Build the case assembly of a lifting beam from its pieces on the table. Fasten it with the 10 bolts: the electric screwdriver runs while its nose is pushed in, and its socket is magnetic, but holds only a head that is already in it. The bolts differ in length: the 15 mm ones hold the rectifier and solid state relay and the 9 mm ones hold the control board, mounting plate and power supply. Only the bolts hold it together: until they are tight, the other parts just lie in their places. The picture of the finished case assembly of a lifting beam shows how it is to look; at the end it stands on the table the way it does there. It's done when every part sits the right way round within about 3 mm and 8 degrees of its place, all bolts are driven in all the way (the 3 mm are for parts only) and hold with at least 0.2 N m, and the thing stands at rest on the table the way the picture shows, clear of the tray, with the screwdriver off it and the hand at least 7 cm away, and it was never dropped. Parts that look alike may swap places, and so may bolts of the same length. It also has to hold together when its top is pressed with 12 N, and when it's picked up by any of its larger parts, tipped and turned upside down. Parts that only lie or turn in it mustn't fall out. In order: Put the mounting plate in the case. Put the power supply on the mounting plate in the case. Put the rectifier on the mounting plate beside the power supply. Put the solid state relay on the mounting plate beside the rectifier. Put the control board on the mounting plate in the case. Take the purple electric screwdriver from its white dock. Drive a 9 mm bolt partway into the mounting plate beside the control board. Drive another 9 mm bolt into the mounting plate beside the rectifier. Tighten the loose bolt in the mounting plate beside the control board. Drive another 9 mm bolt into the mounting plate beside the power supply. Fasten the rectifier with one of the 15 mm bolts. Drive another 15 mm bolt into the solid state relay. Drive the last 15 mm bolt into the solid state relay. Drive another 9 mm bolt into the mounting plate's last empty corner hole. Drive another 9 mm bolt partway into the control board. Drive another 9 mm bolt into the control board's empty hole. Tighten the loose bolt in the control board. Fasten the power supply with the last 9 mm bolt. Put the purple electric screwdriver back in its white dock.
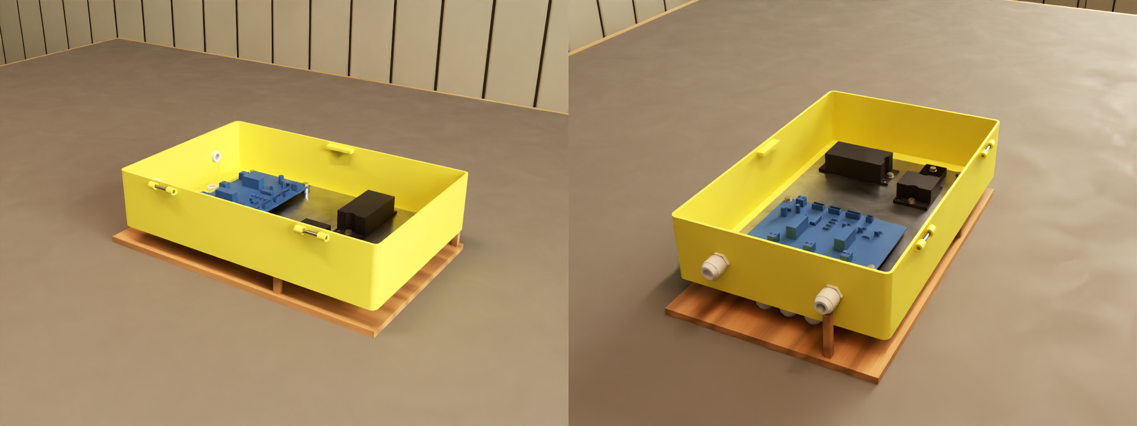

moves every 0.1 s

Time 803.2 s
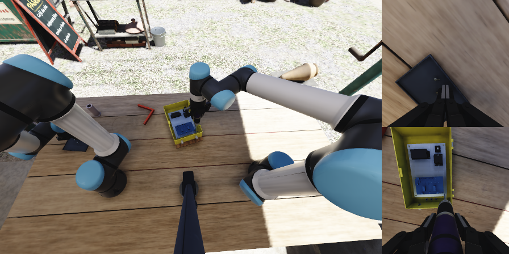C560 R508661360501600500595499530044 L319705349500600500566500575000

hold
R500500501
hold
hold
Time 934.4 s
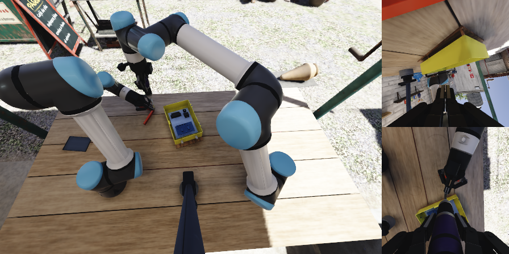C560 R443633385500600500508500600043 L440679387587534465544476586002

R499501501
R500502501
hold
R500500500
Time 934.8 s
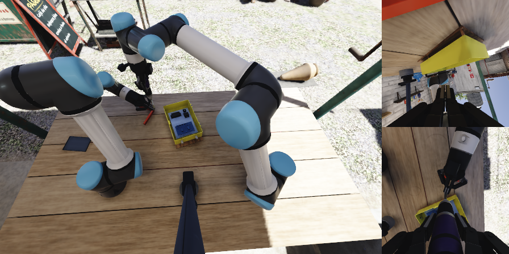C560 R443634385500600500508500600043 L440679387587534465544476586002

R500501500
R500502500
R500501500
R500501500
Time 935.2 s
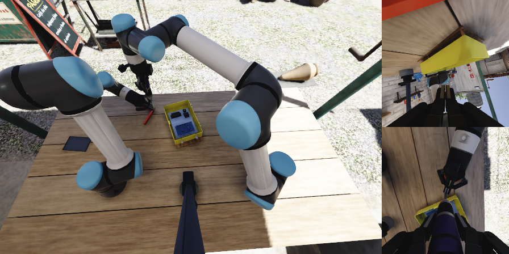C560 R443635385500600500508500600043 L440679387587534465544476586002

R500501500
R500499500
L500499500
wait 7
R500500501
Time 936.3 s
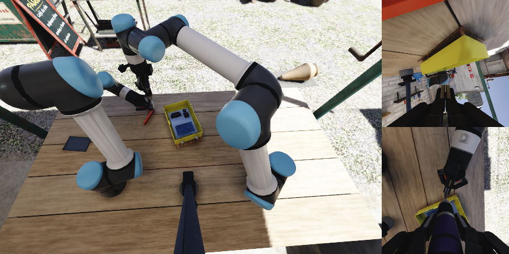C560 R443635385500600500508500600043 L440679387587534465544476586002

R500500500
R499500499
R499500498
R499500498
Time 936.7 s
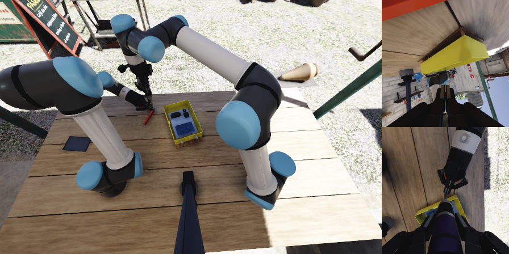C560 R443635385500600500508500600043 L440679387587534465544476586002

R499500498
R498500498
hold
hold
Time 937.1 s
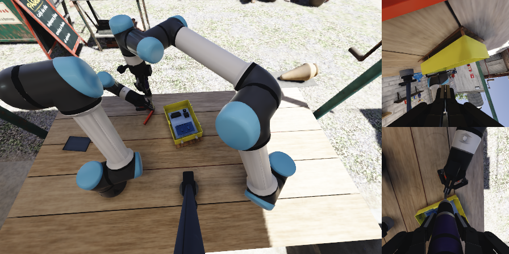C560 R442635385501600501508499600043 L440679387587534464545476586002

L500499500497500501500
R500499500 L499499500491500504500
R501500501 L499499499487500507500
R501500501 L500500498485500507500
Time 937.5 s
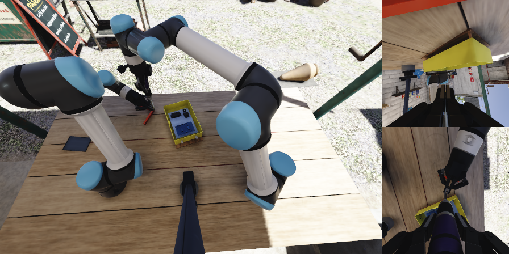C560 R443634385500600500508500600043 L440679387585535460546492589002

R501500501 L500500499488499506500
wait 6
L500499500
hold
hold
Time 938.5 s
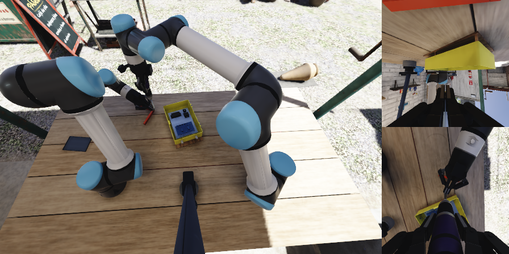C560 R443635385500600500508500600043 L440679386583535458545500589002

hold
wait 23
R500500500500506500500
R499500501500513500500
R499500501500517500500
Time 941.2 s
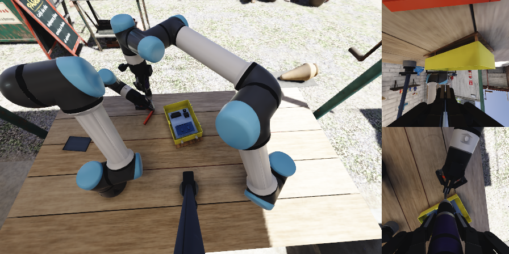C560 R443635385500600500520500598043 L440679386583535458545500589002

R500500500500519501500
R500500500500519501500
R500500500500519500500
R499500500500519500500
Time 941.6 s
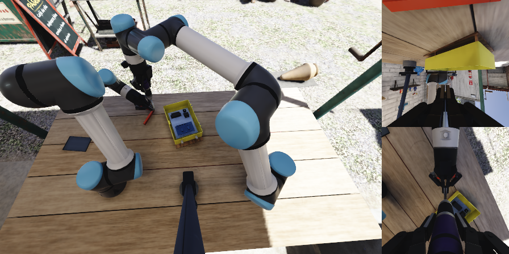C560 R443635385500600500548500588043 L440679386583535458545500589002

R500500500500519501500
R500500500500519501500
R500498500500518501500
R499499500500518500500
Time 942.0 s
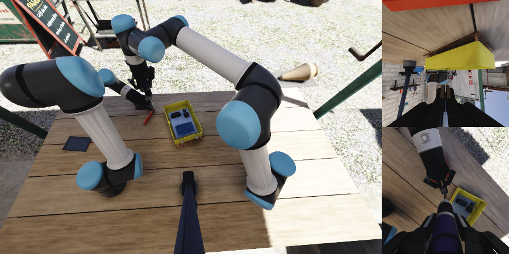C560 R443635385500600500571500571043 L440679386583535458545500589002

R499499500500519500500
R500499500500519501500
R500499500500519501500
R500499500500519501500
